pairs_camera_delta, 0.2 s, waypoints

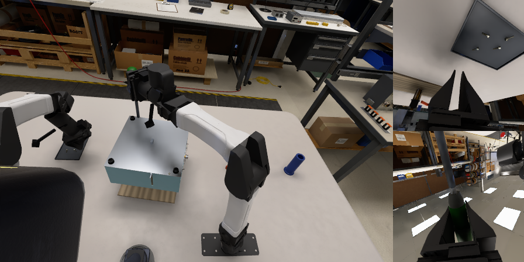R -226 -153 688, -70 -51 51, -72 44 -54, 29. L -488 65 811, 23 58 78, -32 -72 62, 14. Camera 1497, 12 -70 -71

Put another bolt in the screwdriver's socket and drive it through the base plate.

R: position x=+0 y=+0 z=+0 grip=-10 | L: position x=-9 y=+2 z=+3 rotation rx=-0.9 ry=+1.1 rz=+8.0
